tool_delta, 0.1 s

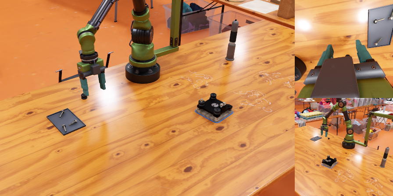R -207 724 1184, 9 99 -11, -78 0 -63, 68. Camera 815, 1 54 84, 100 -1 0

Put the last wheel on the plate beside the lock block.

R449502509499491514497
